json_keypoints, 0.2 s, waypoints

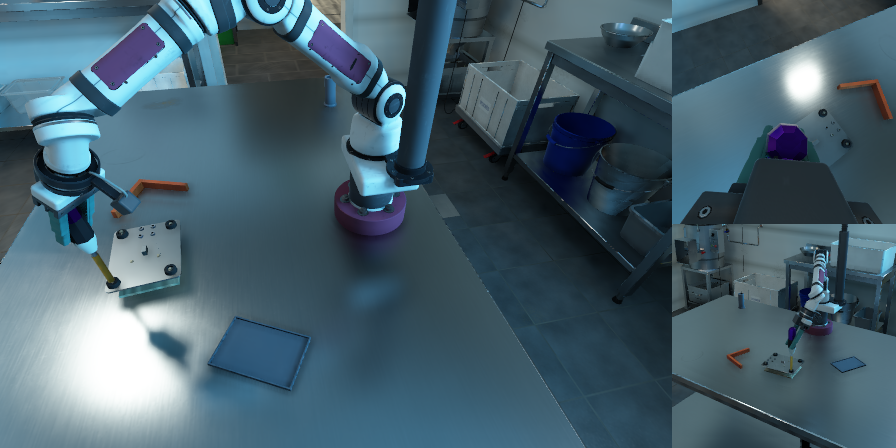R 545 142 177, 42 -27 -87, -54 -84 0, 32. Camera 218 646 588, -15 -72 -68, -98 20 0
{"arm": {"points": [494.4, 173.7, 281.0, 558.7, 163.8, 176.8, 530.5, 119.6, 176.9]}}

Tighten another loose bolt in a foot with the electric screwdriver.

{"arm": {"points": [492.1, 174.4, 281.9, 554.1, 160.5, 177.9, 531.1, 124.3, 177.8]}}
